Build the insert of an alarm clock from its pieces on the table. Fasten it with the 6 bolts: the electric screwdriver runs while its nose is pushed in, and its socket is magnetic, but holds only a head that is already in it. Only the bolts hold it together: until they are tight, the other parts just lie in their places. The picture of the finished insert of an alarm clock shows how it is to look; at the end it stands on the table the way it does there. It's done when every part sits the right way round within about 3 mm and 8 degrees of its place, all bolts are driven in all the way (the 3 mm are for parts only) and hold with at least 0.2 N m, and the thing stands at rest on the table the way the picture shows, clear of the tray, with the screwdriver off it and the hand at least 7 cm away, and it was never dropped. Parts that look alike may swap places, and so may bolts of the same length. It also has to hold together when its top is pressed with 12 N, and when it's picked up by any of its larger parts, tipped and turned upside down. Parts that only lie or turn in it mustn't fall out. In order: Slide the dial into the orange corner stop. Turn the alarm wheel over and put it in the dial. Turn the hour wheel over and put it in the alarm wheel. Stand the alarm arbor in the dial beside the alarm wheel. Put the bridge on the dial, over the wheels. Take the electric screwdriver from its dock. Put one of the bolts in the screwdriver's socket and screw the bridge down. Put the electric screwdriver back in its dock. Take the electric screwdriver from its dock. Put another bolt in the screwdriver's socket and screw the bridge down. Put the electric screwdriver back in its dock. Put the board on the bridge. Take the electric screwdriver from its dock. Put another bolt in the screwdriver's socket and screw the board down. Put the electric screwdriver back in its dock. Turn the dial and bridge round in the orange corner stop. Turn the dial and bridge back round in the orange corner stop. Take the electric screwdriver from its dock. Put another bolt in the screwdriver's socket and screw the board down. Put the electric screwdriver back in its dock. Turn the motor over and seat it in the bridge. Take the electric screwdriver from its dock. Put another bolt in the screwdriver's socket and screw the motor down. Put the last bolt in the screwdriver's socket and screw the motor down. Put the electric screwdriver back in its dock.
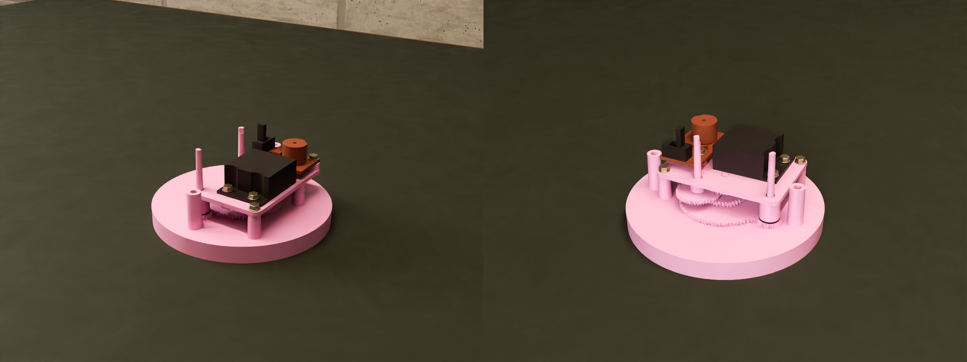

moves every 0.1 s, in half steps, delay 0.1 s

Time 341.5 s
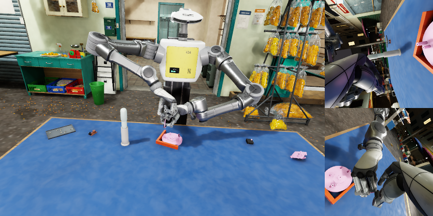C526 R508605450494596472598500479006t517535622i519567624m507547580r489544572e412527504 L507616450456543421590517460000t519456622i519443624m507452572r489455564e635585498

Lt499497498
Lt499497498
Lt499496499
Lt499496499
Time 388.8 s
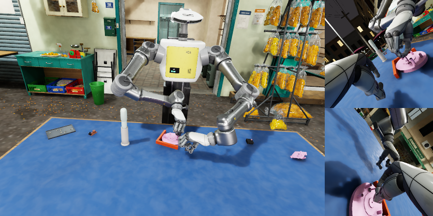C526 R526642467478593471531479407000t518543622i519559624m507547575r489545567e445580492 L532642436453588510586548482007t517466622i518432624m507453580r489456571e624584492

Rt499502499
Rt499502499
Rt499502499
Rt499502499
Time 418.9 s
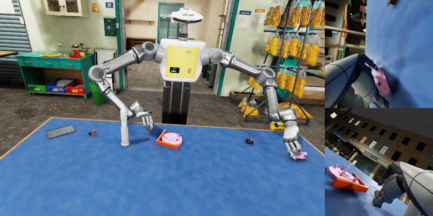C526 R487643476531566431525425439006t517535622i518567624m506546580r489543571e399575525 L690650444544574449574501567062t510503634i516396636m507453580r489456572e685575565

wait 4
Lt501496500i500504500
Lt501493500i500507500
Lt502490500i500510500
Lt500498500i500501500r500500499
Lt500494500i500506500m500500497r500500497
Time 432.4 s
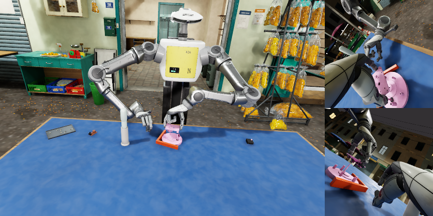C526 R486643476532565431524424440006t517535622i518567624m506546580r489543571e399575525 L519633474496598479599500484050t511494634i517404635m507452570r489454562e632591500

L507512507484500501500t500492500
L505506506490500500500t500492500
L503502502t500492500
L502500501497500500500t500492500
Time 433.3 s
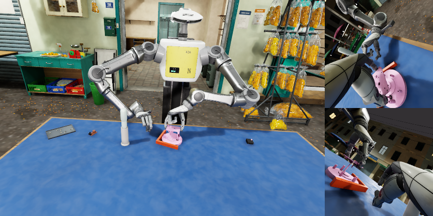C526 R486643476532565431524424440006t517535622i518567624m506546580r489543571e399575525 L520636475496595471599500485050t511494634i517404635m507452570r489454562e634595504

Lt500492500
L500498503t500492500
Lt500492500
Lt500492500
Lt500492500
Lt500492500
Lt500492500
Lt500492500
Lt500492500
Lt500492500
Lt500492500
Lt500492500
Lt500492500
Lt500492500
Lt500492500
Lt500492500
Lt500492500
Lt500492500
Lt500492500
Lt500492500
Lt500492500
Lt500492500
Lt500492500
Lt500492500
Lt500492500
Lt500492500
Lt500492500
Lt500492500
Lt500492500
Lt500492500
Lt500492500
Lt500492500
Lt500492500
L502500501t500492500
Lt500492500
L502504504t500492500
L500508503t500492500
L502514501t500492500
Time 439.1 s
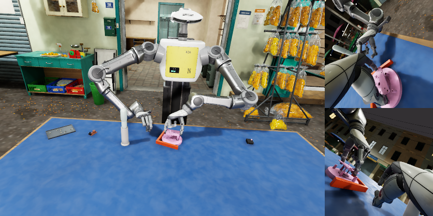C526 R486643476532565431524424440006t517535622i518567624m506546580r489543571e399575525 L520643475496595471599500485050t511494634i516404635m507452570r489454562e633599506

Lt500493500
Lt499493500
Lt499493500
Lt499492500
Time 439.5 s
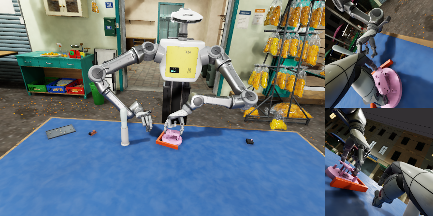C526 R486643476532565431524424440006t517535622i518567624m506546580r489543571e399575525 L520643475496595471599500485050t511494634i516404635m507452570r489454562e633599506

Lt499492500
Lt499492500
Lt499492500
Lt499492500
Lt499492500
Lt499492500
Lt499492500
Lt499492500
Lt499492500
Lt499492500
Lt499492500
Lt499492500
Lt499492500
Lt499492500
Lt499492500
Lt499492500
Lt499492500
Lt499492500
Lt499492500
Lt499492500
Lt499492500
Lt499492500
Lt499492500
Lt499492500
Lt499492500
Lt499492500
L502500501t499492500
L499502502t499492500
L499502502500502500500t499492500
Lt499492500
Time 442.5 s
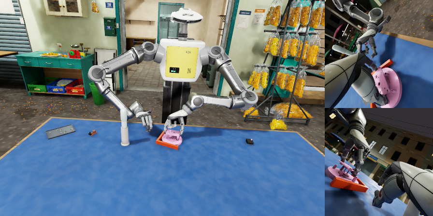C526 R486643476532565431524424440006t517535622i518567624m506546580r489543571e399575525 L520643475496596471599500485050t511494634i516404635m507452570r489454562e633599506

L500500503t499492500
Lt498492500
L500500503t498492500
L502500501t498492500
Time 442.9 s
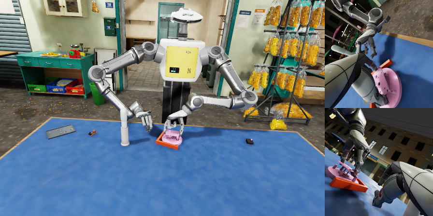C526 R486643476532565431524424440006t517535622i518567624m506546580r489543571e399575525 L520643475496596471599499484050t511494634i516404635m507452570r489454562e633599506

Lt498492500
L500500503t498492500
Lt498492500
Lt498492500
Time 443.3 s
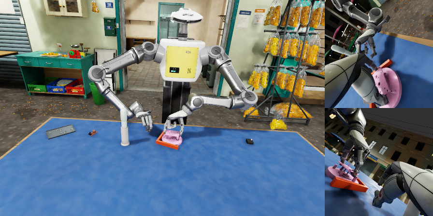C526 R486643476532565431524424440006t517535622i518567624m506546580r489543571e399575525 L520644475496596471599499484050t511494634i516404635m507452570r489454562e633599506

Lt498492500
L502498501t498492500i501508501
Lt498492500
Lt498493500
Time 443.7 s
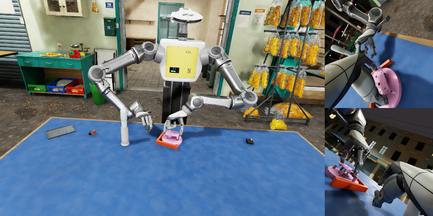C526 R486643476532565431524424440006t517535622i518567624m506546580r489543571e399575525 L520644475496596471599499484050t511494634i517404635m507452570r489454562e633599506

Lt498492500
Lt498492500
Lt498492500
Lt498492500
Lt498492500
Lt498492500
Lt498492500
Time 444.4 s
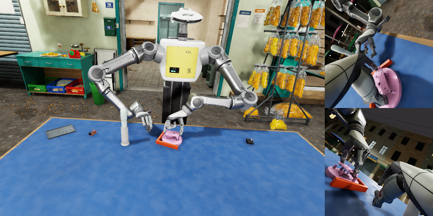C526 R486643476532565431524424440006t517535622i518567624m506546580r489543571e399575525 L520644475496596471599499484050t511494634i517404636m507452570r489454562e633599506

Lt498492500
Lt498492500
Lt498492500
Lt498492500
Lt499492500
Lt499492500
Lt499492500
Lt499492500
Lt499492500
Lt499492500
Lt499492500
Lt499492500
Lt499492500
Lt499492500
Lt499492500
Lt499492500
Lt499492500
Lt499492500
Lt499492500
Lt499492500
Lt499492500
Lt499492500
Lt499492500
Lt499492500
Lt499492500
Lt499492500
Lt499492500
Lt499492500
Lt500492500
Lt500492500
Lt500492500
Lt500492500
Lt500492500
Lt500492500
Lt500492500
Lt500492500
Lt500492500i499507500
Lt500492500
Lt500492500
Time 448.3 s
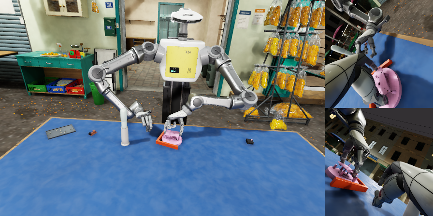C526 R486643476532565431524424440006t517535622i518567624m506546580r489543571e399575525 L520644475496596471599499484050t511494634i517404636m507452570r489454562e633599506

Lt500492500
Lt500492500
Lt500492500
Lt500493500
Lt500493500i501508500
Lt500492500
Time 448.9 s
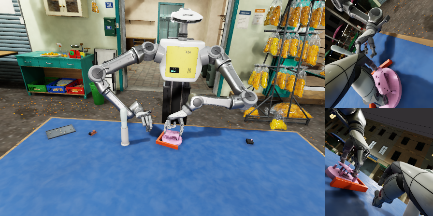C526 R486643476532565431524424440006t517535622i518567624m506546580r489543571e399575525 L520644475496596471599499484050t511494634i516404636m507452570r489454562e633599506

Lt500492500i501507500
Lt499492500
Lt500492500
Lt500492500
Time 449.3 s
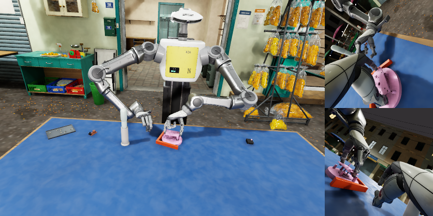C526 R486643476532565431524424440006t517535622i518567624m506546580r489543571e399575525 L520644475496596471599499484050t511495634i517404635m507452570r489454562e633599506

Lt500492500
Lt500492500
Lt500492500
Lt500492500
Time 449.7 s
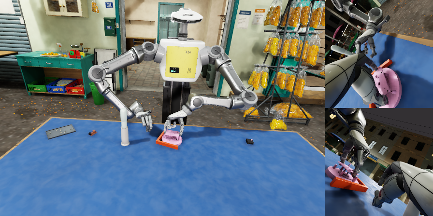C526 R486643476532565431524424440006t517535622i518567624m506546580r489543571e399575525 L520644475496596471599499484050t511494634i517404635m507452570r489454562e633599506

Lt500492500
Lt500492500
Lt500492500
Lt500492500
Lt500492500
Lt500492500
Lt500492500
Lt500492500
Lt500492500
Lt500492500
Lt500492500
Lt500492500
Lt500492500
Lt500492500
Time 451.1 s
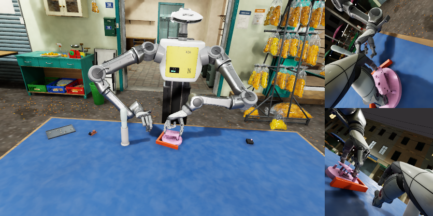C526 R486643476532565431524424440006t517535622i518567624m506546580r489543571e399575525 L520644475496596471599499484050t511494634i517404635m507452570r489454562e633599506

L502502501t500492500
L502504501502498501500t500492500
L502506501t500492500
L502506501t500492500
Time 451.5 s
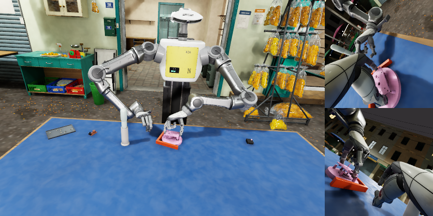C526 R486643476532565431524424440006t517535622i518567624m506546580r489543571e399575525 L520645475496596471599500485050t511494634i517404635m507452570r489454562e633600506

L502504504t500492500
L502504504t500492500i499508500
L502504501t500492500
Lt500492500i500507500
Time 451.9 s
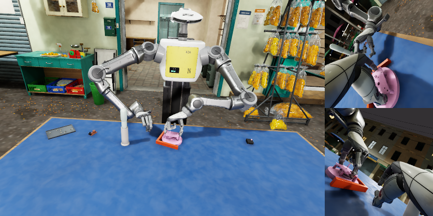C526 R486643476532565431524424440006t517535622i518567624m506547580r489543571e399575525 L520646475496596471599500485045t512491634i516407635m507452570r489454562e633600507

L502500501t500492500
Lt500494500
L500500503t500496500i500504500r500500501
Li500502500m500501502r500500502
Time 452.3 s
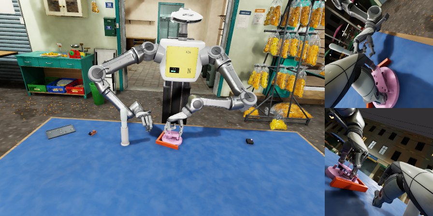C526 R486643476532565431524424440006t517535622i518567624m506547580r489543571e399575525 L520647475496596471599500485041t512488634i517410635m507452570r489454562e633601507

Lt500498500i500501500m500501503r500501503
Lt500499500m500501504r500501503
Li500501500m500500503r500501503
Li499500500m500500503r500501503
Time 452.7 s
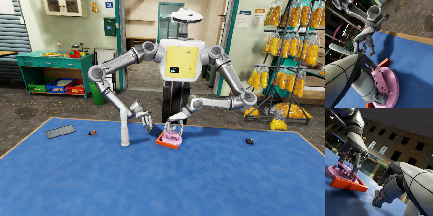C526 R486643476532565431524424440006t517535622i518567624m506547580r489543571e399575525 L520647475496596471599500485042t512489634i516410635m507453574r489455565e633601507

Lt500499500m500500503
Lr500500502
Li501500500m500500502
Lr500500502
